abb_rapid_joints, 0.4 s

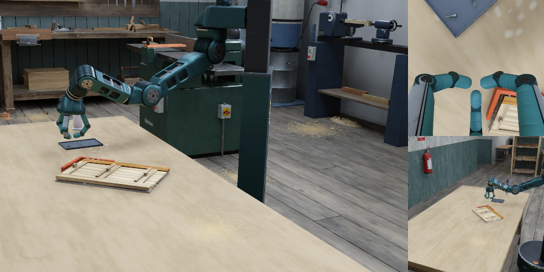R joints -50 58 58 -40 -100 -115, 515 400 67, 4 3 -100, -89 46 -2, 17, tips 0 -17 137, 15 8 136, -15 8 136. Torso joints 488. Base. Camera -239 2198 593, 14 -96 -26, -99 -16 3
MoveAbsJ [-49.5,58.2,57.9,-40.2,-99.6,-114.9], vmax, fine, tool0;
g_MoveTo 17.3;
Set_thumb [0.0,-17.0,136.7];
Set_index [14.6,8.4,136.3];
Set_middle [-14.7,8.5,136.1];
Set_torso [488.5];
Set_base [0.0,0.0,0.0];

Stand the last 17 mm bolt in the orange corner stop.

MoveAbsJ [-41.9,60.1,50.6,-40.5,-100.8,-108.7], vmax, fine, tool0;
g_MoveTo 17.4;
Set_thumb [0.0,-17.1,136.6];
Set_index [14.2,8.0,136.0];
Set_middle [-14.9,8.4,136.1];
